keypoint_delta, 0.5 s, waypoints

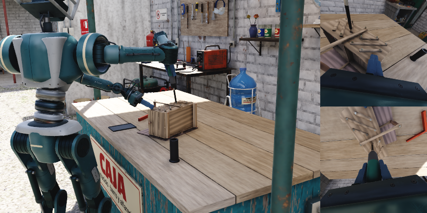R 55 268 1822, 27 96 10, -56 7 83, 32. L -61 431 1747, 86 47 -19, -22 1 -98, 0. Base. Camera 599, -1 24 97, 100 3 0

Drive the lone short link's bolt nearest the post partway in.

R505500499483503525518498472 L500501500500500500500500500 B500500500
